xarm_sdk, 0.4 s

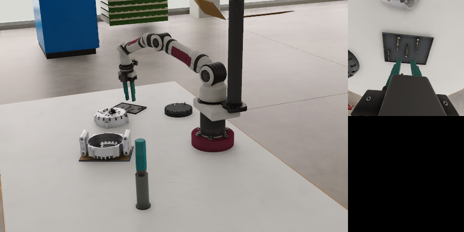R 185 -537 808, -8 -6 -100, 63 -78 -1, 26. Camera 748 1583 1561, -32 -87 -36, -93 36 -2
arm.set_servo_cartesian([184.6, -536.7, 808.4, -179.6, 5.6, 39.0])
arm.set_gripper_position(278)

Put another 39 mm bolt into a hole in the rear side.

arm.set_servo_cartesian([184.9, -537.2, 808.1, -180.0, -4.7, 39.5])
